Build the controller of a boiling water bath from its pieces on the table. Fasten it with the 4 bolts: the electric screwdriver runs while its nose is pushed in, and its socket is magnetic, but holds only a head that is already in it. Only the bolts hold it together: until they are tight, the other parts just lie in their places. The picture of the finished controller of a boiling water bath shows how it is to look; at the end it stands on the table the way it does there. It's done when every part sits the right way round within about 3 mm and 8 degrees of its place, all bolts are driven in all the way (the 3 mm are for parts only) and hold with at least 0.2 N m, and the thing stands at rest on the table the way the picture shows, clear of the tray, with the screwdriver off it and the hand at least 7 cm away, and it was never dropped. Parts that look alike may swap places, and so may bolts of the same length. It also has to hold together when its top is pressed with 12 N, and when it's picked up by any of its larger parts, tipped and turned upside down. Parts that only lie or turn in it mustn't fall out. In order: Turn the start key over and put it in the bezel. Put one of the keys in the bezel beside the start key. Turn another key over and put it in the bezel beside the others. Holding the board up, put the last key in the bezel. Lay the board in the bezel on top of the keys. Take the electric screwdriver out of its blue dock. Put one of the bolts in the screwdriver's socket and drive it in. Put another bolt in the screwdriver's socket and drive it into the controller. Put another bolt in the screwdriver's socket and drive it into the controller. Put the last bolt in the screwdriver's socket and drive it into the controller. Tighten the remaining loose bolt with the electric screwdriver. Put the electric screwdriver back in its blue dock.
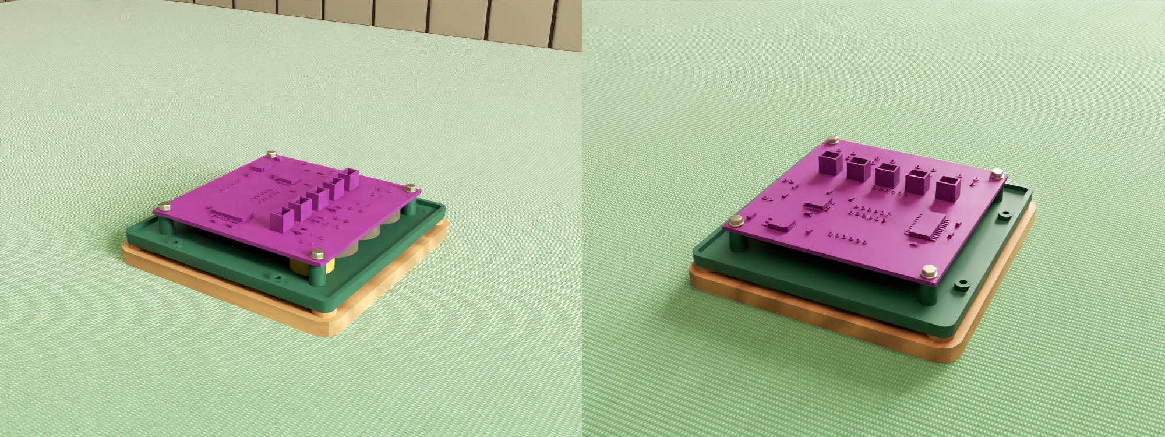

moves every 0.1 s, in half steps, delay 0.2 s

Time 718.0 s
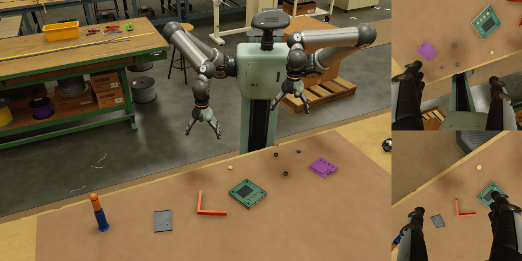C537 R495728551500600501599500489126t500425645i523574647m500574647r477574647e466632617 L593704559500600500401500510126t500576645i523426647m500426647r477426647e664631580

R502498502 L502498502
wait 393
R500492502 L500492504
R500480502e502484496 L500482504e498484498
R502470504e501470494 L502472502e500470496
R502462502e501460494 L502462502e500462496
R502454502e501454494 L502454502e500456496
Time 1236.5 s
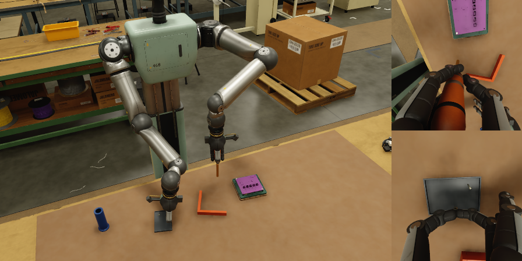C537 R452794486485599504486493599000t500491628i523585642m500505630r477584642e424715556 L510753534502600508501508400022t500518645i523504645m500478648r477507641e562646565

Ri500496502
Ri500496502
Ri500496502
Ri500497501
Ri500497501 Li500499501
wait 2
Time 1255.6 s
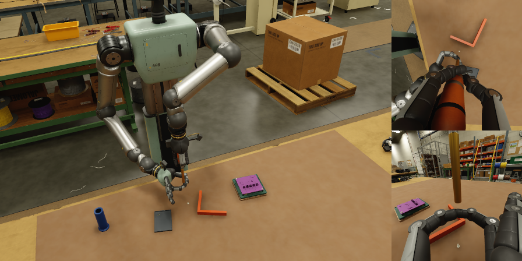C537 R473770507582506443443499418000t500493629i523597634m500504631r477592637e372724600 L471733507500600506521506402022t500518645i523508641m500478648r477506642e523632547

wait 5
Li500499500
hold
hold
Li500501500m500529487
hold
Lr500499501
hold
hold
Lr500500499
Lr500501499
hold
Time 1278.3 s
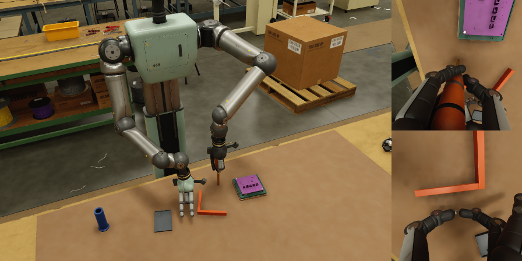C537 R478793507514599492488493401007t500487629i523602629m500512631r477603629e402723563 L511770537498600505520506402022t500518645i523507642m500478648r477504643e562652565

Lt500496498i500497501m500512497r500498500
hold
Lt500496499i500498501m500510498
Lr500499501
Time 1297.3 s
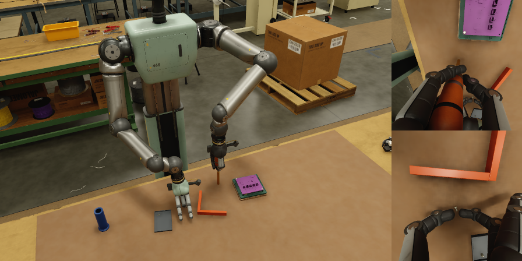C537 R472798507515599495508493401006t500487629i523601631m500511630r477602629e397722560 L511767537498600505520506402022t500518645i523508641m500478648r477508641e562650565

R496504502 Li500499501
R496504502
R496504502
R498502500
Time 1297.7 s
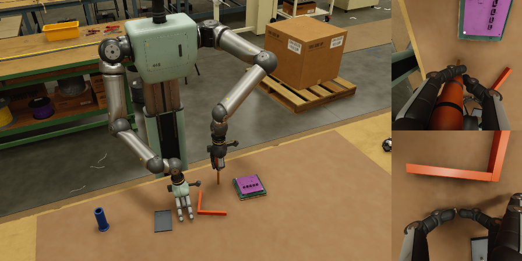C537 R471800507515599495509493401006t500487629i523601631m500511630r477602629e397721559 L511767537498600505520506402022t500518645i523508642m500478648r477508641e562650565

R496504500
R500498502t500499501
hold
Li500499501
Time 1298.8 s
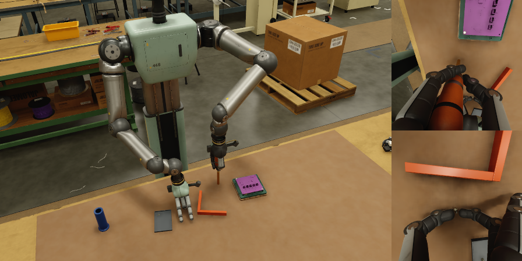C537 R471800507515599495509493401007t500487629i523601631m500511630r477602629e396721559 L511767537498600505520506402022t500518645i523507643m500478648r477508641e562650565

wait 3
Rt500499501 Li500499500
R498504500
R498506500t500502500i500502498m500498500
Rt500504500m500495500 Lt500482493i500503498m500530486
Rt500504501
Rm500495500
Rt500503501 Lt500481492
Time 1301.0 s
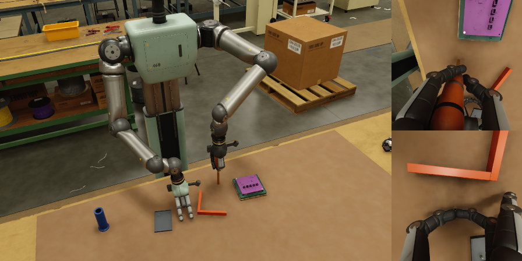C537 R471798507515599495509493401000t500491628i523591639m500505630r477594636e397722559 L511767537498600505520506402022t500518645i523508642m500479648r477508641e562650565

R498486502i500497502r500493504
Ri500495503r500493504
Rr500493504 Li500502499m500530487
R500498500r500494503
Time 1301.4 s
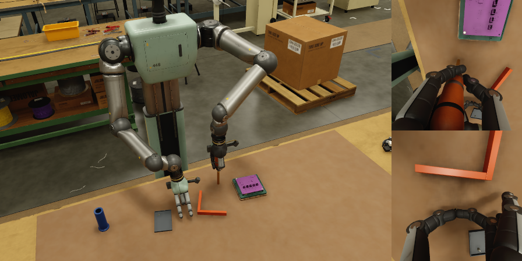C537 R471795507515599495510493401000t500491628i523588640m500505630r477585641e397722561 L511767537498600505521506402022t500518645i523508642m500479648r477508641e562650565

Ri500498501 Lt500482493
Ri500498501 Lt500481492m500530486
Ri500498501
Ri500498501r500499500
Ri500498501 Li500499500
Ri500498501m500489494
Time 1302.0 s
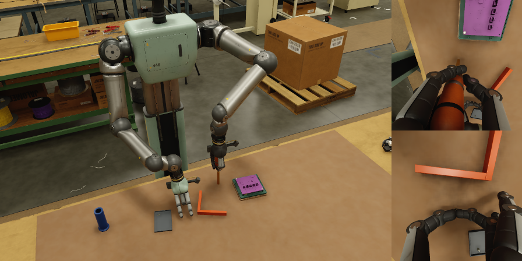C537 R471795507515599495510493401000t500491628i523582644m500505630r477577645e398722560 L511767537498600505520506402022t500518645i523509641m500479648r477508641e562650565

hold
hold
Ri500499500 Lt500482493i500501500
hold
Rt500507495i500498500
Ri500497501 Lt500481492
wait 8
Li500499500
hold
hold
Li500501499
hold
Li500501500
hold
Li500501500
hold
hold
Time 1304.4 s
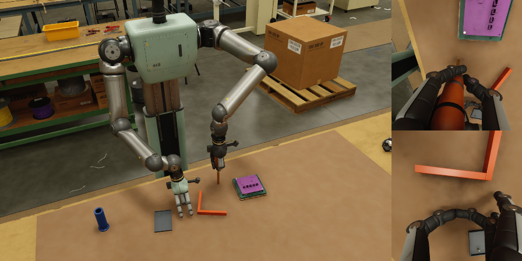C537 R471795507515599495510493401000t500491629i523578645m500504630r477578645e398722560 L511767537498600505521506402022t500518645i523509641m500479648r477508641e562650565

hold
hold
hold
Rm500490494
hold
hold
Li500499500
hold
hold
Li500501500
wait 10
Li500499500
hold
hold
hold
Li500501499
hold
Li500501500
hold
L500500500
L502504498502500502500
L502506498504500502500
L500504500
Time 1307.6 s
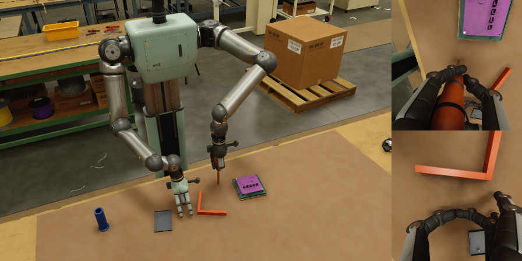C537 R471795507515599495510493401000t500491629i523578645m500504631r477578645e398722560 L511767537498600505520506402022t500518645i523509641m500479648r477508641e562650565

L498504502
L498504502
L498502502
hold
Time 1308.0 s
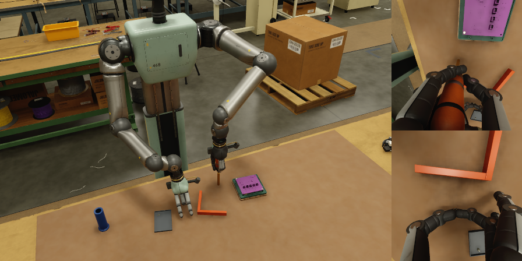C537 R471795507515599495510493401000t500491629i523578645m500504631r477578645e398722560 L512769537498600507520508402022t500518645i523509641m500479648r477508641e561652565

Rm500491494
L500500502
hold
hold
hold
Li500499500
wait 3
Lt500482493i500501500
Rt500508494
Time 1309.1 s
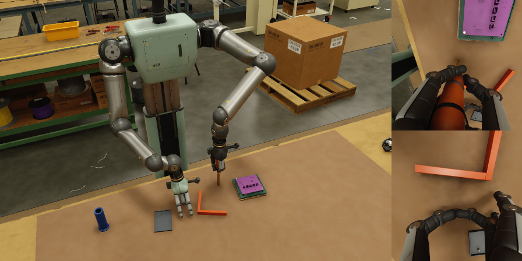C537 R471795507515599495510493401000t500491628i523578645m500504630r477578645e398722560 L512769537498600507520508402022t500518645i523509641m500479648r477508641e561652565

hold
Lt500481492
Rm500491495
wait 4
L496500502
L494500505
L495500507
L496500504
hold
Lr500499500
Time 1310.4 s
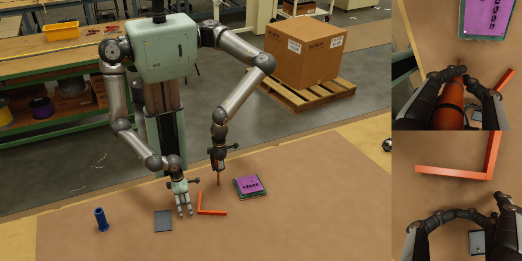C537 R471795507515599495510493401000t500491628i523578645m500504630r477578645e398722560 L511769537498600507520507402022t500518645i523509641m500479648r477508641e561652565

hold
hold
hold
Lr500499501
hold
hold
hold
hold
hold
hold
hold
hold
hold
hold
hold
hold
hold
hold
Lr500499501
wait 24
Rm500492496
hold
hold
hold
hold
hold
hold
hold
hold
R500494502 L498496502
R500478502 L500484502
R502460502 L500468500500502500500
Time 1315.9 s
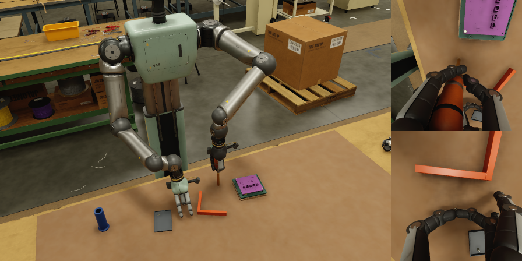C537 R471795507515599495510493401000t500491628i523578645m500504631r477578645e398722560 L511769537498600507520507402022t500518645i523509641m500479648r477506642e561652565

R513442507500502498500 L500450500500508500500
R523438512499504490500e546510537 L500436502500516500500
R530450515495508468500 L498420502500522500500
R536464520490512449500 L498410500500526500500
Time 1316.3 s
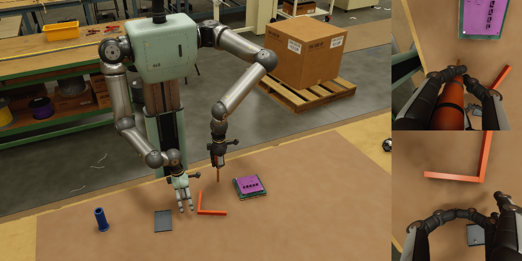C537 R473785508518598494509493401000t500491628i523578645m500504631r477578645e402723563 L511762537498600507516508402022t500518645i523509641m500479648r477506642e562648565

R543476524490514441500e407512552 L497408488500528500500
R551482523491512437500 L495412472500530500500
R556484520493512436500 L495422454500530500500e474442487
R558484518493512436500t500508493 L496436444502528500500i500499500
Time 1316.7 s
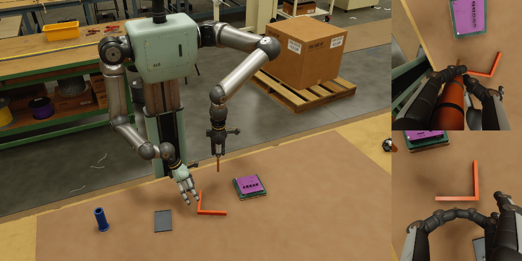C537 R483778512551585486496486401000t500491628i523578645m500504631r477578645e393726575 L511743535499600507496507400022t500518645i523509641m500479648r477506642e564636566

R558486520495510436500 L496456446502524500500
R559486522495508434500 L496476458500518500500
R559488524497508434500 L496498478i500501499
R557490524497506438500t500506495i500501500m500494498r500501500 L497512494
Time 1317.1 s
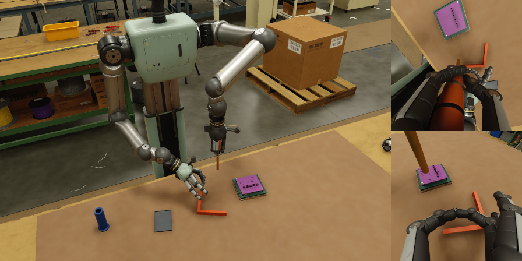C537 R496774515582553479483489402000t500491628i523578645m500504630r477578645e389727589 L510731524500600508476508403022t500518645i523509641m500479648r477506642e558626563

R553490523498504444500t500503497i500504498m500497499r500504498 L500510502i500501500
R544490519499504452500i500508496m500498499r500508496 L500502502
R530494515500502466500i500509495r500509495
R517496508500500480500i500509495r500509495
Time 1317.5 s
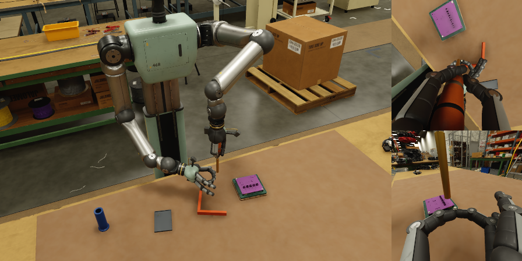C537 R509770520596513475475497403000t500491628i523580644m500504630r477580644e396728592 L510733522501600508474508404022t500518645i523509641m500479648r477506642e556626562

R507496505
Ri500504498r500504498
Ri500503498
Rr500502499
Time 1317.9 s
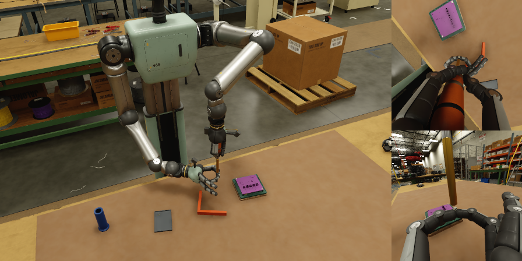C537 R512770521597500475475500403000t500491628i523589639m500504630r477589639e401728589 L510733522501600508475507404022t500518645i523509641m500479648r477506642e556627562

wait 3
Rt500503498
Li500499500
hold
hold
Rm500497500 Li500501500
hold
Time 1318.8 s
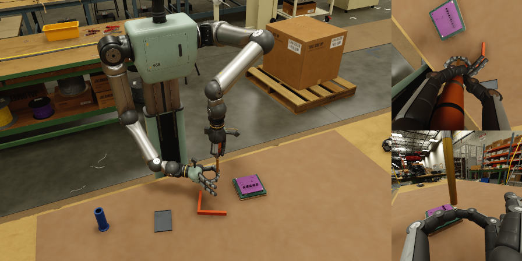C537 R512770521597500475475500403000t500491628i523592637m500504630r477592637e401728589 L510733522501600508475507404022t500518645i523509641m500479648r477506642e556626562

Rt500504498
hold
hold
hold
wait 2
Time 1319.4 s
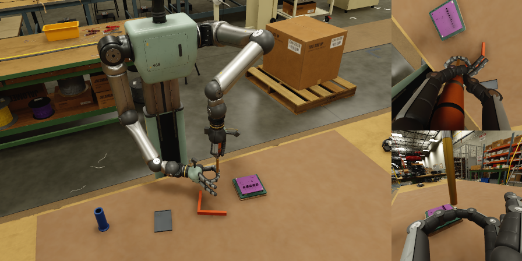C537 R512770521597500475475500403000t500491629i523592637m500504631r477592637e401728589 L510733522501600508475507404022t500518645i523509641m500479648r477506642e556626562

Lr500501500
hold
Li500499500
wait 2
Li500501500
L502500502
L506502499
L508504499i500501499
L506506499
L504506500
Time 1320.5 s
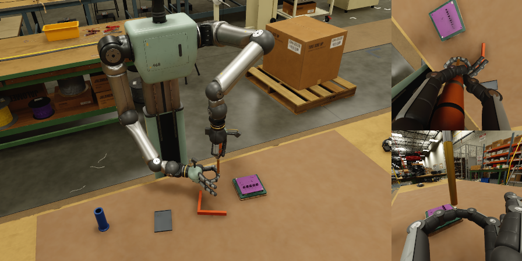C537 R512770521597500475475500403000t500491629i523592637m500504631r477592637e401728589 L511734521501600508475507404022t500518645i523509642m500479648r477506642e556627562

L500506502i500499500
Li500499501
L498500502
hold
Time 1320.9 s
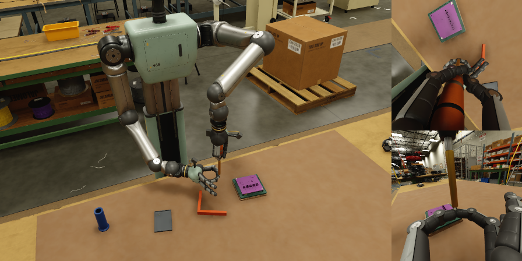C537 R512770521597500475475500403000t500491629i523592637m500504631r477592637e401728589 L512736521501600508475508404022t500518645i523509641m500479648r477506642e557628562

Li500501499
hold
hold
Lr500500499
Li500499500
Li500499501
hold
L498498502
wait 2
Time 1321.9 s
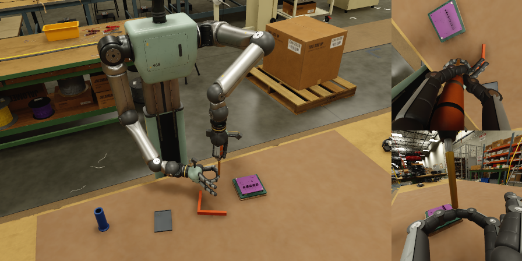C537 R512770521597500475475500403000t500491629i523592637m500504631r477592637e401728589 L512736521501600508475507404022t500518645i523508641m500479648r477506642e557628562

L500498502
L500498504
L498498504
L496498502
hold
L496498500i500501499r500499501
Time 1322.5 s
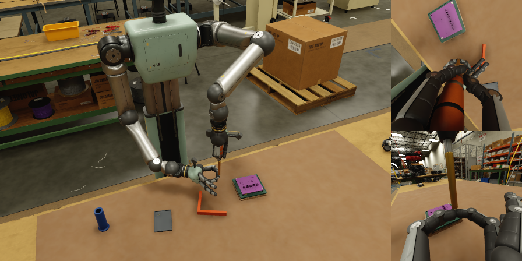C537 R512770521597500475475500403000t500491629i523592637m500504631r477592637e401728589 L512736521501600508475507404022t500518645i523508642m500479648r477506641e557628562

L498498500
L500498500
hold
L500498504i500501500r500501500
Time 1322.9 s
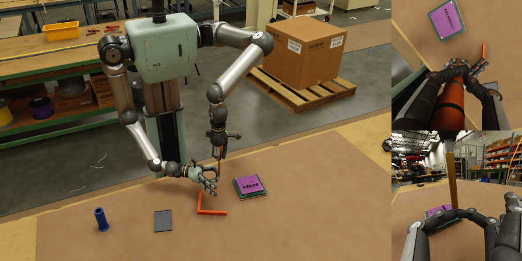C537 R512770521597500475475500403000t500491629i523592637m500504631r477592637e401728589 L512736521501600508475508404022t500518645i523509641m500479648r477506642e556628561

L500498504500486500500
L498498502500470500500
L498498502500462500500
L500496502500462500500
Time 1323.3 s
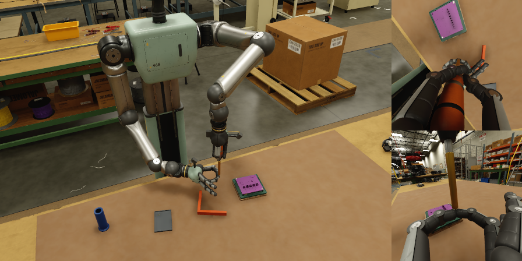C537 R512770521597500475475500403000t500491629i523592637m500504631r477592637e401728589 L512737521500600508482508402022t500518645i523509641m500479648r477506642e557629562

L500496504500462498500
L498498504500462500500
L498498502500460500500
L500498502500464500500
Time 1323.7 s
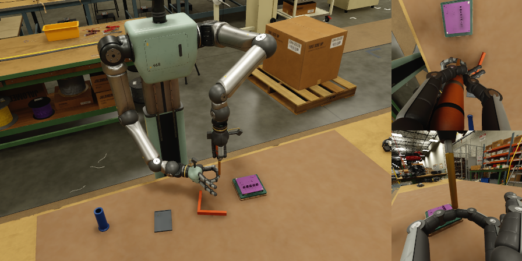C537 R512770521597500475475500403000t500491629i523592637m500504631r477592637e401728589 L512736521498600507510507401022t500518645i523509641m500479648r477506642e559631563

L498498502500488500500
L498498502500514500500
L498498502500530500500i500499500
L498498502500536500500
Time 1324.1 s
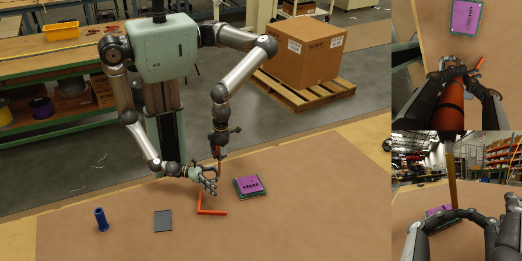C537 R512770521597500475475500403000t500491629i523592637m500504631r477592637e401728589 L512737521497600507527508404022t500518645i523509641m500479648r477506642e561633564

L496498500500538500500
L496498500500538500500
L498496502498538500500i500501500
Rt500503497 L498496502498538500500
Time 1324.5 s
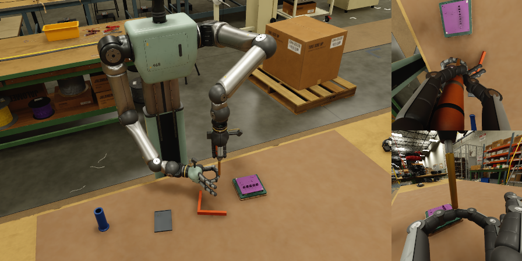C537 R512770521597500475475500403000t500491629i523592637m500504631r477592637e401728589 L512737521499600508500508400022t500518645i523509641m500479648r477506642e559632563

L496498502500538500500
L496498502500540500500
L496498502500538500500
L498498502500538500500
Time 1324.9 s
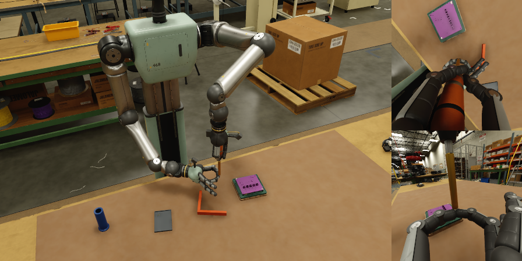C537 R512770521597500475475500403000t500491629i523592637m500504631r477592637e401728589 L512737521501600507471507405022t500518645i523509641m500479648r477506642e557630562

L498496502500538500500
L498498502500538500500
L496498502500538500500
L496498502498536500500
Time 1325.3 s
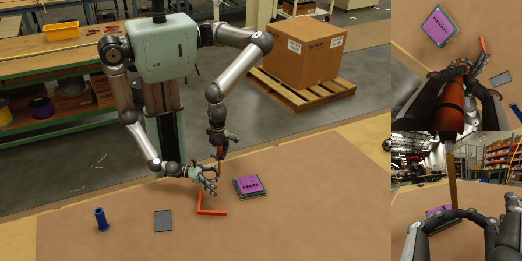C537 R512770521597500475475500403000t500491629i523592637m500504631r477592637e401728589 L512737521503600507444507417022t500518645i523509641m500479648r477506642e555628561

L498498502498514500500
L500496502500486500500
L500498502500470500500
L500498502500464500500
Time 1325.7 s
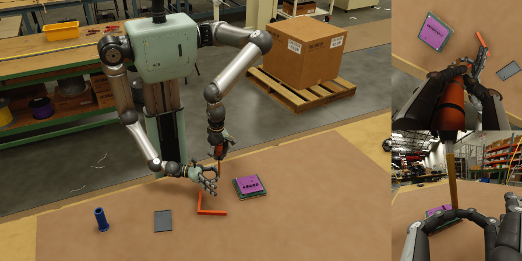C537 R512770521597500475475500403000t500491629i523592637m500504631r477592637e401728589 L511737521504600506432507427022t500518645i523509641m500479648r477506642e554626560

L500498502500462500500
L498498502500460500500
L500498502500460500500
Rt500504497 L500498502500462500500
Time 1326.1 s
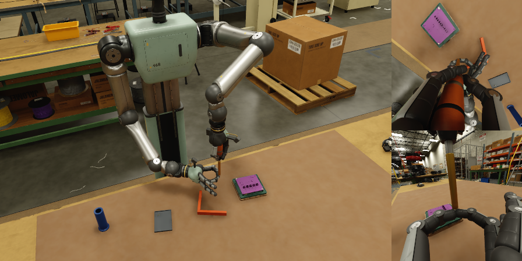C537 R512770521597500475475500403000t500491629i523592637m500504631r477592637e401728589 L512737521502600507454507412022t500518645i523509641m500479648r477506642e556629561

L500498502500462500500
L498498502500464500500
L498496502500486500500
L498498502500512498500
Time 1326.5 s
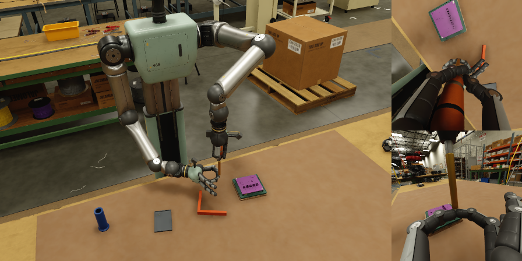C537 R512770521597500475475500403000t500491629i523592637m500504631r477592637e401728589 L512737521500600508482507402022t500518645i523509641m500479648r477506642e558631562

L498498502500520498500
L498498502500514500500
L498498502500508500500
hold
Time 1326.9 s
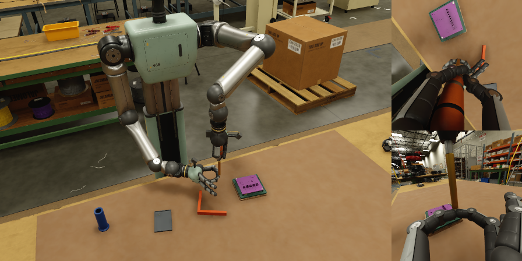C537 R512770521597500475475500403000t500491629i523592637m500504631r477592637e401728589 L512737521501600508477508403022t500518645i523509641m500479648r477506642e558631562

hold
Lr500501499
Le528628517
Li500499500
Li500500499r500499500
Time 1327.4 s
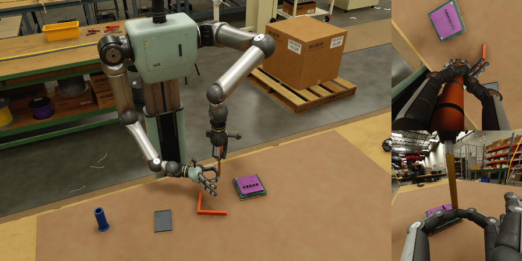C537 R512770521597500475475500403000t500491629i523592637m500504631r477592637e401728589 L512737521501600508474508404022t500518645i523509641m500479648r477507642e557631562

hold
hold
R496496500500500498500 Li500500501
R498496500
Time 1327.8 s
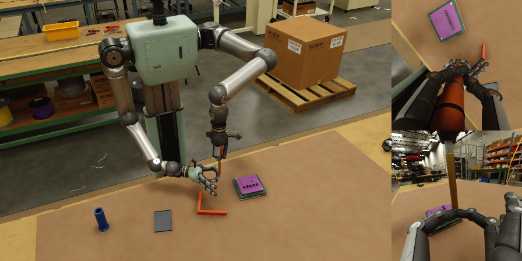C537 R512770521597500475475500403000t500491629i523592637m500504631r477592637e401730590 L512737521501600507474507404021t500518645i523509640m500479648r477506642e561647564

hold
hold
hold
hold
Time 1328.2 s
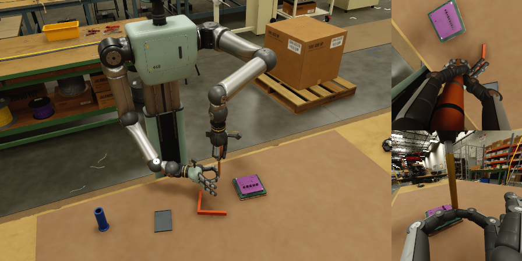C537 R512770521597500475475500403000t500491629i523592637m500504631r477592637e401730590 L512737521501600507474507404021t500518645i523509641m500479648r477506642e561647564

L498498502
hold
Lr500499501
hold
R498498502
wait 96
Lr500499501
hold
hold
hold
hold
hold
hold
hold
hold
hold
hold
hold
Lr500500499
hold
hold
Lr500500501
hold
